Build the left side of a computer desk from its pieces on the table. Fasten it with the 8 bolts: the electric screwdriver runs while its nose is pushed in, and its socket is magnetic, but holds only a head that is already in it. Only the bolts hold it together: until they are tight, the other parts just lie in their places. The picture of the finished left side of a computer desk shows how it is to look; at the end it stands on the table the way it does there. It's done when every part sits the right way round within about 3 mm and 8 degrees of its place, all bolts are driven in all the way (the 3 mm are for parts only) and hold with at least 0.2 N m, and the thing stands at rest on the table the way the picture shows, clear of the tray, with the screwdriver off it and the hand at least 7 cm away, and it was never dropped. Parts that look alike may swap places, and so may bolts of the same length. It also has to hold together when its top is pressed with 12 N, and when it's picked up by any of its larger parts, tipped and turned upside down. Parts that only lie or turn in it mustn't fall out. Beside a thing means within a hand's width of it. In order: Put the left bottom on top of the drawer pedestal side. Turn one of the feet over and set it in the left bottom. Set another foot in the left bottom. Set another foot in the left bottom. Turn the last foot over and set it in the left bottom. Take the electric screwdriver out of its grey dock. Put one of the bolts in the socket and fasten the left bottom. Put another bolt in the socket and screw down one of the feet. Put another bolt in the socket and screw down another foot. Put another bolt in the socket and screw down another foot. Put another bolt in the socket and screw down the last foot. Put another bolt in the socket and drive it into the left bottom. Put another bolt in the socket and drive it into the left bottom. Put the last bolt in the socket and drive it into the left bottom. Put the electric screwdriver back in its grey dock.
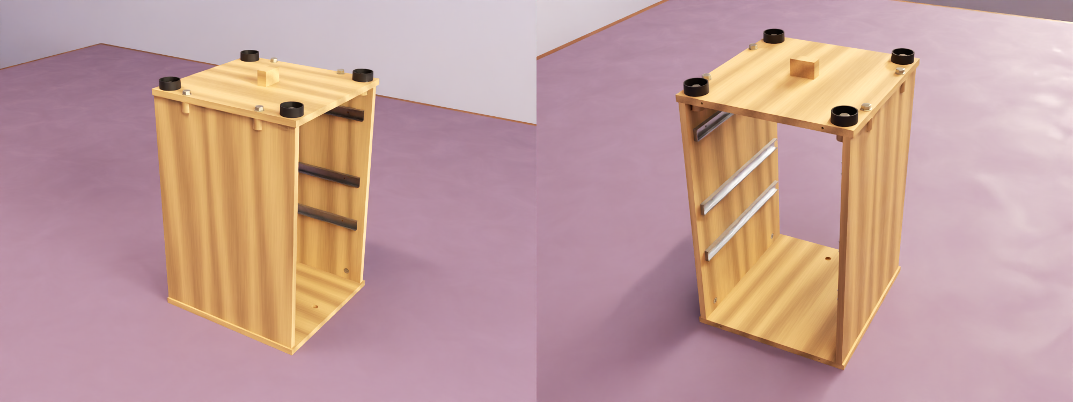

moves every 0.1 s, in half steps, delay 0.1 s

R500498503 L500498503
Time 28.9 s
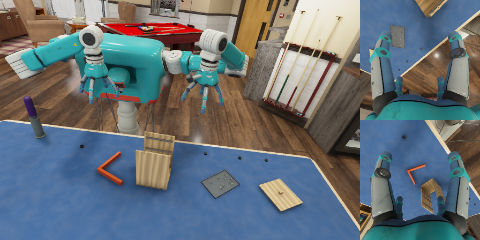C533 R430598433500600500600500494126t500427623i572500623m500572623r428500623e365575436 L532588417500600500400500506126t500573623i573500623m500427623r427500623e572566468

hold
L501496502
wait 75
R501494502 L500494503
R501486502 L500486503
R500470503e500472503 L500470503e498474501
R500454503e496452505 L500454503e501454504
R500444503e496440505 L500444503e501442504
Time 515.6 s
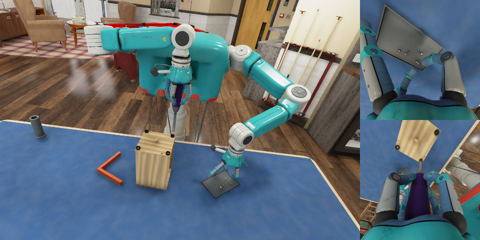C533 R508585409500600497541503591025t500481623i518500623m500519622r481500623e439545429 L571662398500600501462499593014t500514611i596500609m500486611r404500609e629583434

Ri471497482m499474484r530497481
Ri471497482m499474484r530497481
Ri471497482m499474484r530497481
Ri471497482m499474484r530497481
Ri471497482m499474484r530497481
Ri471497482m499474484r530497481
Ri471497482m499474484r530497481
Ri471497482m499474484r530497481
Ri471497482m499474484r530497481
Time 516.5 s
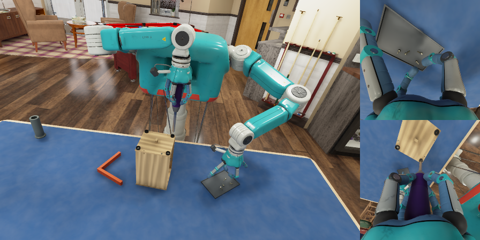C533 R508585409500600497541503591025t500481623i518500623m500519622r481500623e439545429 L571662398500600501462500593014t500514611i596500609m500486611r404500609e629583434

Ri471497482m499474484r530497481
Ri471497482m499474484r530497481
Ri471497482m499474484r530497481
Ri471497482m499474484r530497481
Ri471497482m499474484r530497481
Ri471497482m499474484r530497481
Ri471497482m499474484r530497481
Ri471497482m499474484r530497481
Ri471497482m499474484r530497481
Ri471497482m499474484r530497481
R500498503i471497482m499474484r530497481
R500502503i471497482m499474484r530497481
R498504501i471497482m499474484r530497481
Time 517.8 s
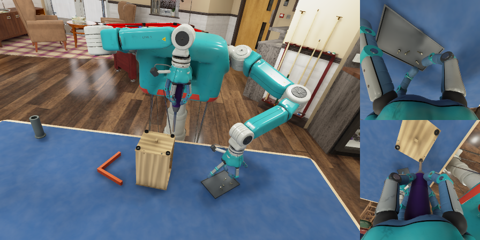C533 R508585409500600497541503591025t500481623i518500623m500519622r481500623e439546429 L571662398500600501462500593014t500514611i596500609m500486611r404500609e629583434

R498506501i471497482m499474484r530497481
R500506503i471497482m499474484r530497481
R502504503i471497482m499474484r530497481
R502502503i471497482m499474484r530497481
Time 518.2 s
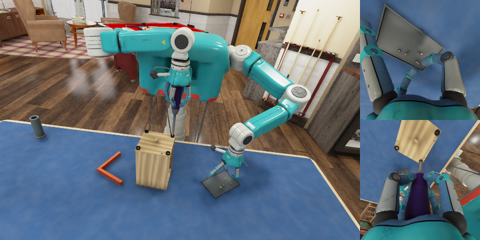C533 R507588409500600497541503591025t500481623i518500623m500519622r481500623e439547428 L571662398500600501462499593014t500514611i596500609m500486611r404500609e629583434

R500502503i471497482m499474484r530497481
R500500503i471497482m499474484r530497481
Ri471497482m499474484r530497481
Ri471497482m499474484r530497481
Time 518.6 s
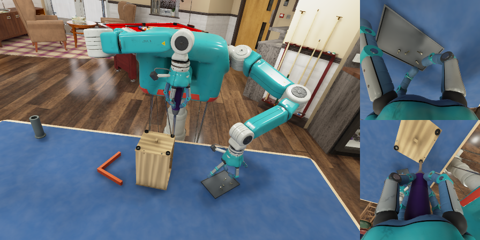C533 R508588409500600496541503591025t500481623i518500623m500519622r481500623e438547428 L571662398500600501462500593014t500514611i596500609m500486611r404500609e629583434

Ri471497482m499474484r530497481
Ri471497482m499474484r530497481
Ri471497482m499474484r530497481
Ri471497482m499474484r530497481
Ri471497482m499474484r530497481
Ri471497482m499474484r530497481
Ri471497482m499474484r530497481
R498504501i471497482m499474484r530497481
R498508501i471497482m499474484r530497481
R496506501i471497482m499474484r530497481
